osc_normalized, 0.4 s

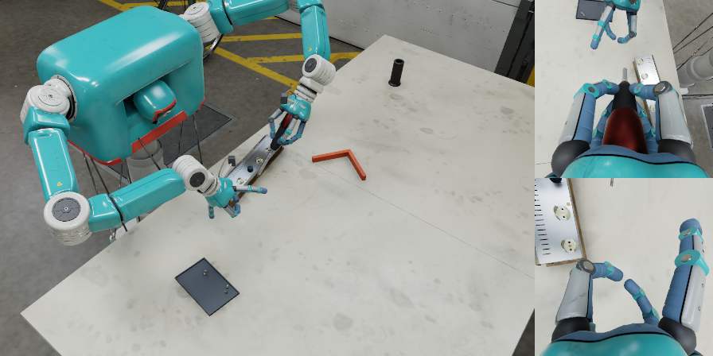R 459 -38 83, 23 53 -82, 74 -64 -20, 8, tips 0 -11 111, 86 0 116, 0 10 111, -87 0 116. L 460 140 203, -10 -66 -75, -73 -46 50, 22, tips 0 19 121, 18 0 122, 0 -17 121, -18 0 121. Base. Camera 1098 -713 1091, -45 56 -70, 78 63 0

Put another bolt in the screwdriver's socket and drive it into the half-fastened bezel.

[0.047, -0.184, -0.030, 0.094, 0.512, -0.757, 0.86, 0.000, 0.000, 0.000, 0.027, 0.000, -0.023, 0.000, 0.000, 0.000, -0.024, 0.000, -0.020, -0.240, 0.109, 0.027, 0.391, -0.306, -0.378, 0.88, 0.000, 0.000, 0.000, 0.000, 0.000, 0.000, 0.000, 0.000, 0.000, 0.000, 0.000, -0.006, 0.000, 0.000, 0.000]
